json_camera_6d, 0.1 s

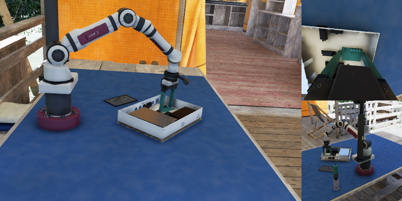R 72 29 1440, -14 91 39, 61 -23 76, 66. Camera 557, 8 -93 -35
{"arm": {"position": [0.072, 0.029, 1.440], "rotation": [-0.779, -0.341, 0.526, 0.611, -0.230, 0.757], "gripper": 0.066}}

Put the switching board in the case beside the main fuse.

{"arm": {"position": [0.071, 0.030, 1.440], "rotation": [-0.779, -0.341, 0.526, 0.612, -0.229, 0.757], "gripper": 0.063}}
